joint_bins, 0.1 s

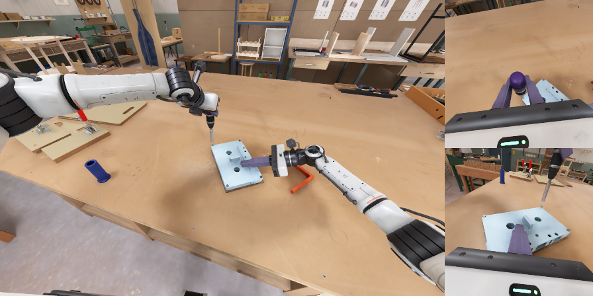R joints 49 26 -52 59 -63 62 -84, 576 -27 47, 9 91 -41, 100 -10 0, 0. L joints 100 33 -101 89 -120 54 -121, 690 129 216, 72 -13 -68, -17 -98 0, 34. Torso joints 313. Base. Camera 152 11 527, 72 9 -68, 13 -99 0

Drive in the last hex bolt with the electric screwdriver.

128 128 128 128 128 128 128 0 127 128 128 128 127 127 128 49 128 128 128 128
